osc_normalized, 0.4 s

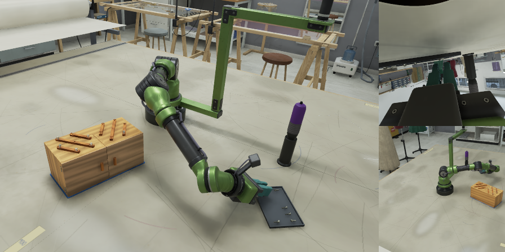R 224 504 793, -75 47 -46, -53 -85 0, 11. Camera 879 607 1348, -75 -42 -51, -52 85 6

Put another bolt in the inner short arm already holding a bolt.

[-0.001, 0.005, -0.028, 0.000, 0.000, 0.000, 0.76]
